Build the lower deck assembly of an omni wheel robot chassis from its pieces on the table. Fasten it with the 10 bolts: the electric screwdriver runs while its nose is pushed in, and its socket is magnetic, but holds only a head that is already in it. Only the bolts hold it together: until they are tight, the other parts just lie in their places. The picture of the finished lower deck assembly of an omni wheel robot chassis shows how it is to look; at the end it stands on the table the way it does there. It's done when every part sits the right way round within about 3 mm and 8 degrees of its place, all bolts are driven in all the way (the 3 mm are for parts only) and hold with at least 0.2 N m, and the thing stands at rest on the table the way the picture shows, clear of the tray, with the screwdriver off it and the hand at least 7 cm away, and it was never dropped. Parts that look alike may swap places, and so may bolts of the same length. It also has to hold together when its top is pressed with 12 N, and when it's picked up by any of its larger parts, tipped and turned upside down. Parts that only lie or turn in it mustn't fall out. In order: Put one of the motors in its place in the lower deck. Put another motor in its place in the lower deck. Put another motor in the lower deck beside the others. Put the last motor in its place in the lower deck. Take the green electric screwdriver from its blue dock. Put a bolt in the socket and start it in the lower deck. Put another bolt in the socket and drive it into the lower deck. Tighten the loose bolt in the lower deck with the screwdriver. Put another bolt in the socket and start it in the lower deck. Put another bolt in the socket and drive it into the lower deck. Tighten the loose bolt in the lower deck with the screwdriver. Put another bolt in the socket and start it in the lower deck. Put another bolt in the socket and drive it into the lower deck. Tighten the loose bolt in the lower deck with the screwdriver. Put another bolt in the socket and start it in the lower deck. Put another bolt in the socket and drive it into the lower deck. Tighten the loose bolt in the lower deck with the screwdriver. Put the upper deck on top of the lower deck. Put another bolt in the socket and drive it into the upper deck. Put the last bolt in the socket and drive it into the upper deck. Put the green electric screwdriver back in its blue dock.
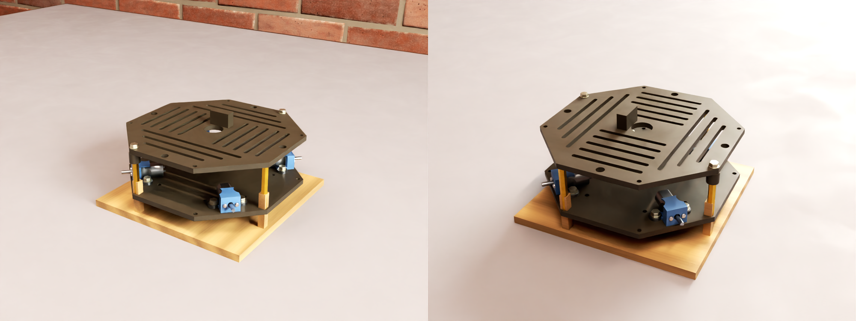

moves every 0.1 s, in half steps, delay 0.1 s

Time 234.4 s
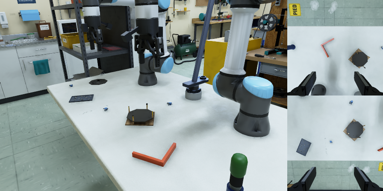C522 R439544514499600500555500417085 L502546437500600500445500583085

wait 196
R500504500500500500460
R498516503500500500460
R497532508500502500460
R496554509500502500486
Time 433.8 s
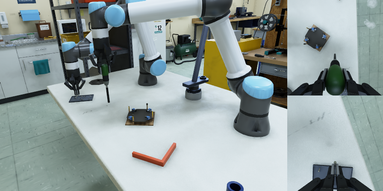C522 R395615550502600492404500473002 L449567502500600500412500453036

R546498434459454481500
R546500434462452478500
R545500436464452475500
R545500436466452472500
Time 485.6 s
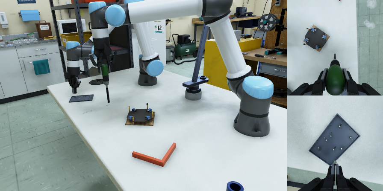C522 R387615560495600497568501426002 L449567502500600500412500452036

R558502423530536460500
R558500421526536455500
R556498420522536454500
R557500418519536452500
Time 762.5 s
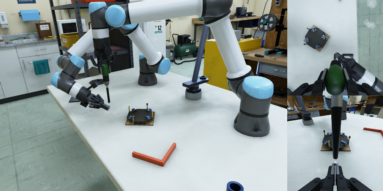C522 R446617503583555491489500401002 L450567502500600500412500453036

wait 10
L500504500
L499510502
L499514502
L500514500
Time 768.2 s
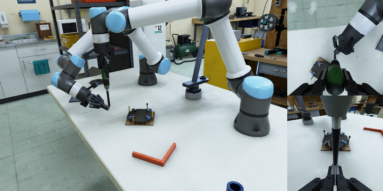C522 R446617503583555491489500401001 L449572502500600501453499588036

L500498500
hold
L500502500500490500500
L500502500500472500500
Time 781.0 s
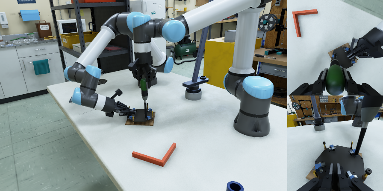C522 R480623498586545523523504403007 L497582485500600500418500557036

hold
L501498498
L501498498
L503498500
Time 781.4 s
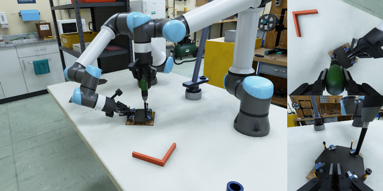C522 R480623498586545523523504403007 L497582484500600501418499557036

hold
L499500502
hold
hold
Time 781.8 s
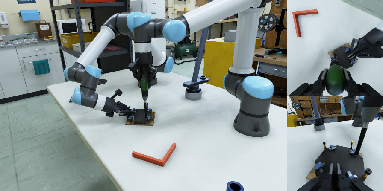C522 R480623498586545523523504403008 L497582484499600500418499557036

L500500500
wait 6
L500500500
hold
L500502500
hold
hold
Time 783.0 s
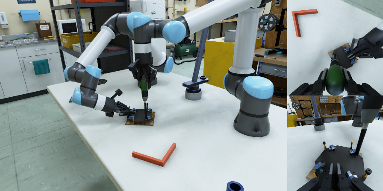C522 R480623498586545523523504403007 L497583484500600500418499557036

hold
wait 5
L500504500
L500510500
L500512500
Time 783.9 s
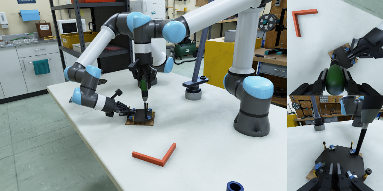C522 R480623498586545523523504403007 L497583484500600500418499557036

hold
hold
hold
hold
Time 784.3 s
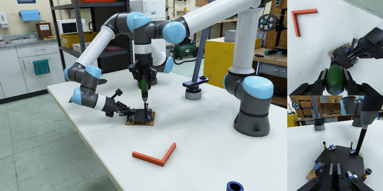C522 R480623498586545523523504403007 L497583484500600500418499557036

hold
hold
hold
hold
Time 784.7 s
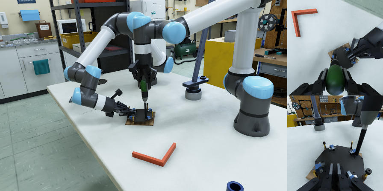C522 R480623498586545523523504403007 L497583484500600500418499557036

hold
L500504500
L500498500
L500498500
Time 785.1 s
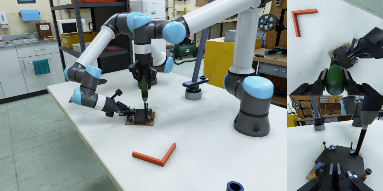C522 R480623498586545523523504403008 L497583484500600500418499557036

hold
hold
hold
hold
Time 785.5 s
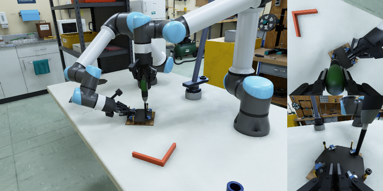C522 R480623498586545523523504403007 L497583484500600500418499557036

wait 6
L500496500
L500490500
L500488500
hold
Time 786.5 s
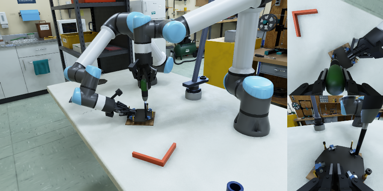C522 R480623498586545523523504403008 L497582484499600500418499557036

hold
hold
hold
hold
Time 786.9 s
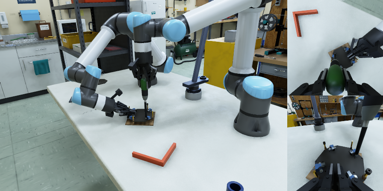C522 R480623498586545523523504403007 L497582484500600500418499557036

hold
hold
hold
hold
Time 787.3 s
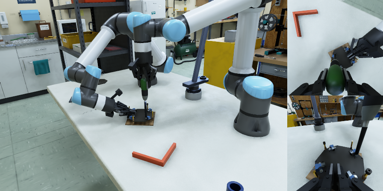C522 R480623498586545523523504403008 L497582484500600500418499557036

hold
hold
hold
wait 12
R503510502 L500494500
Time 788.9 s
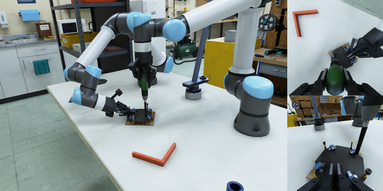C522 R480623498586545523523504403008 L497582484500600500418499557036

R502496501 L500482500
R496480499 L500464500
R477464494 L500440500
R455460495499498504505 L497430500
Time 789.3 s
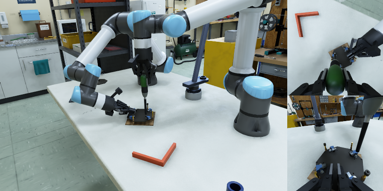C522 R478619497586546523524505403008 L497574484499600500418499557036

R441466508500492510500 L491440503500494500500
R437478524497486518496 L485460504500490500500
R435492548491476530500 L480480508501486498500
R433502568487468540500 L473492511500482500500
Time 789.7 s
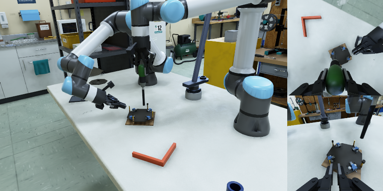C522 R462614505572562531536505407010 L493564486500600501413499549036

R432504577484464545500 L470498511500480500500
R431506579478462546500 L472498509500480500500
R428504579475462546500 L472498509500478500500
R428504579473462542500 L472498509500478500500
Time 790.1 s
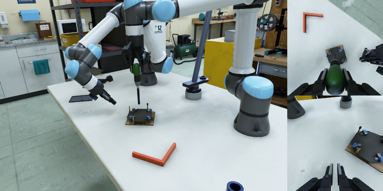C522 R449615520544583535555506417010 L487564488500600500407500536036

R430504576470462540500 L470498511500480500500
R431506574467460538500 L472496512500482500500
R429504575463460535500 L472496512499480502500
R430502576462462534500 L470496511500480503500
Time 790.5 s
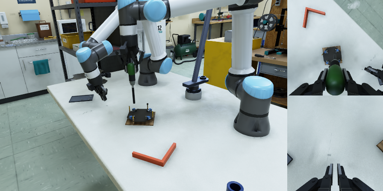C522 R431616538509598516577504437010 L480564491500600500402500519036

R431502574459462530500 L472498509502480501500
R433502572457460526500 L472498509500480500500
R433502575455460522500 L470500511500480500500
R436502575456462518500 L470498511500480500500
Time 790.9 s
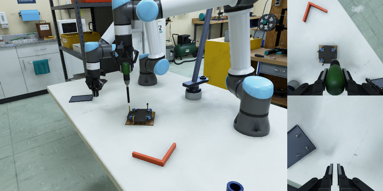C522 R418616553492599488591502458010 L474564493500600500400500506036

R438502569457462516500 L472498512500480500500
R442504562460466511500 L472498512500480500500
R457508548468474507500 L472498509499480502500
R473516532479484502500 L472498509499480502500
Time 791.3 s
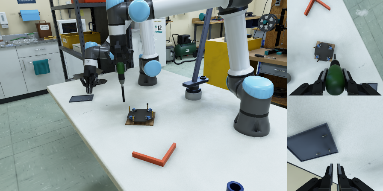C522 R406617567492590456599501483010 L467564495499600500401499488036

R487524515492492501500 L473498511500480500500
R497528505497498500500 L472496512502480501500
L470498511502480501500
R500506500 L470498511500480500500
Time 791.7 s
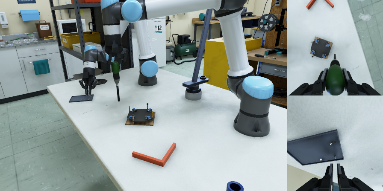C522 R404622568493588454599500485010 L462563498499600500403499474036

L473498511500480500500
L473496511500480500500
L472498509500480500500
L472500509500482500500
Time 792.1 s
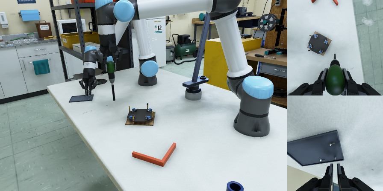C522 R404622568492588454599501485010 L456563500500600500408500460036

L473506511500486500500
L476512510502490501500
L483516507
L488514504499498502500
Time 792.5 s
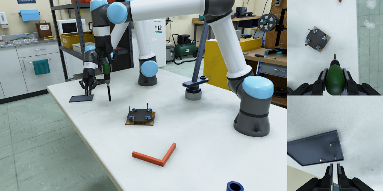C522 R404622568492589454599501485010 L450566502500600500412500453036

L493508503
hold
hold
hold
hold
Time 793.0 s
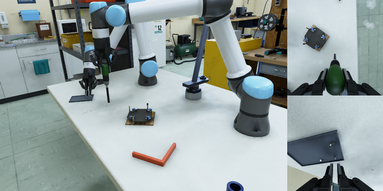C522 R404622568492588454599501485010 L450567502499600499412499452036

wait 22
R500502500
R500512500
R500520500
R500520500
R500516500
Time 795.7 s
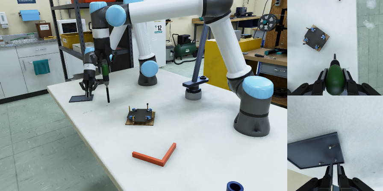C522 R404625568493589454599500485010 L450567502499600499412499452036

R500514500
R500512500
hold
hold
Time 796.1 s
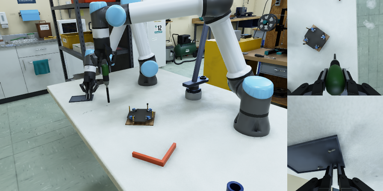C522 R405627568493588454599501485010 L450567502499600499412499452036

R500502500500500500490
hold
hold
hold
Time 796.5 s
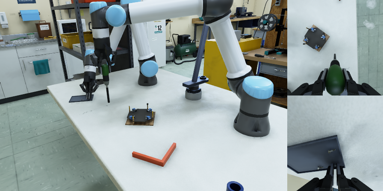C522 R404627568493588454599501485006 L450567502499600499412499452036

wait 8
R500498500
R500488500
R496480502
R489486509
R484500513
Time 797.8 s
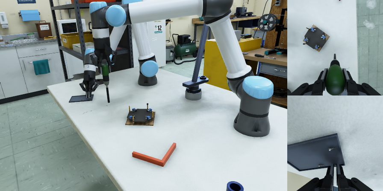C522 R403624569492588454599501485006 L450567502499600499412499452036

R490514508
R498518503
hold
R500502500500500500514
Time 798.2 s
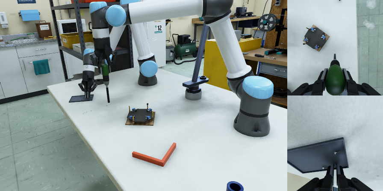C522 R402627570493589454599500485006 L450567502499600499412499452036

R500500500500500500506
hold
hold
hold
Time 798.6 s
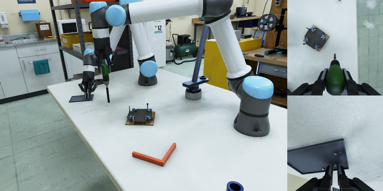C522 R402627570493588454599500485012 L450567502499600499412499452036

hold
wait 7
R500492500
R498476499502500501497
R498472496507500500500
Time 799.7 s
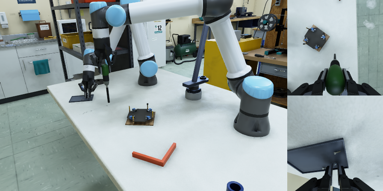C522 R402625570492589454599501485011 L450567502499600499412499452036

R499478494519500497500
R500488490528500495500
R499496487529500496500
R500502490522500496500
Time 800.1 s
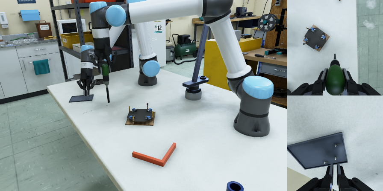C522 R402622568495596473599501485008 L450567502499600499412499452036

hold
hold
hold
hold
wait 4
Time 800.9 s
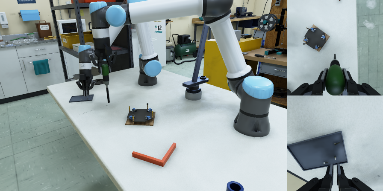C522 R402622568496597475599501485008 L450567502499600499412499452036

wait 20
R500504500502498501500
R501508498
R501510498500496500500
R501510498
R501510498500496500500
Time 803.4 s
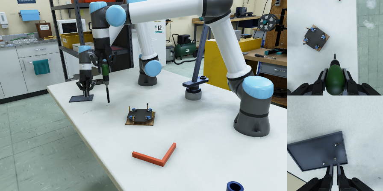C522 R402624567496597475599501487008 L450567502499600499412499452036

R501510498
R500510500500498500500
R500510500500496500500
R500510500
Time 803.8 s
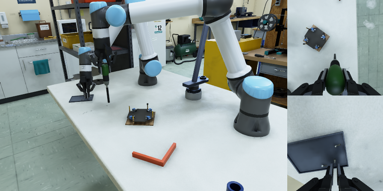C522 R402626567497597475599501490008 L450567502499600499412499452036

R500510500
R502508501
R500506500
R500500500
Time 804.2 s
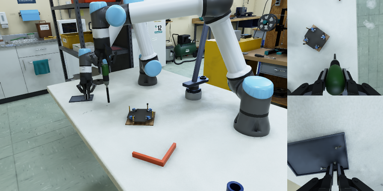C522 R402628567497597475600501491008 L450567502499600499412499452036

hold
hold
hold
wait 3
R500500500500500500492
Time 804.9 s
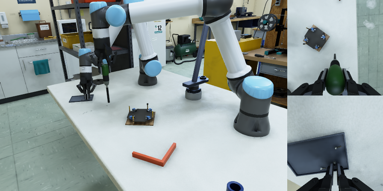C522 R402628567497597475600501491008 L450567502499600499412499452036

hold
hold
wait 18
R500494500
R500480500
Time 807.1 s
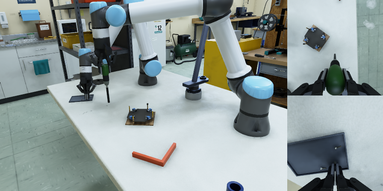C522 R402628567497597475600501491002 L450567502499600499412499452036

R501462496
R505446486501502498500
R511446474507508497500
R513466463517520497500
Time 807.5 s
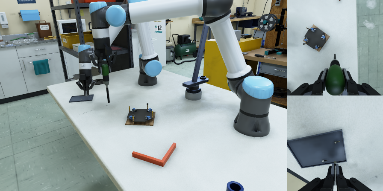C522 R403618565496597476599501489002 L450567502499600499412499452036

R516486455528532495500
R519496448536540491500
R523500443538544487500
R524500441537546482500
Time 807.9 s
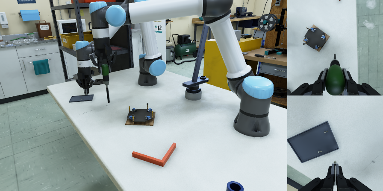C522 R407615555499600498593501464002 L450567502499600499412499452036

R524498441535546478500
R524500441534546475500
R524500441531548473500
R525500439529548469500
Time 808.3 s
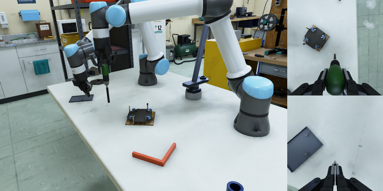C522 R412615541518596522575501434002 L450567502499600499412499452036

R526500438525548464500
R527500441522548462500
R527498441519548462500
R526500438516548460500
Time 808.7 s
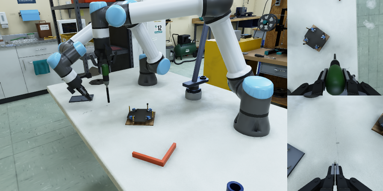C522 R418615528549583527547501411002 L450567502499600499412499452036

R525500437511548456500
R523500436506550456500
R520500436502548458500
R519500440500544461500
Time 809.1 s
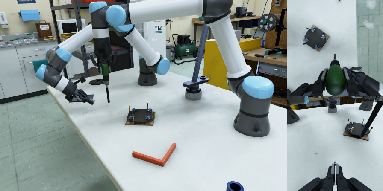C522 R424614514578562511513501401002 L450567502499600499412499452036

R514502451498538467500
R509512470498526479500
R513518485496514488500
R527512492
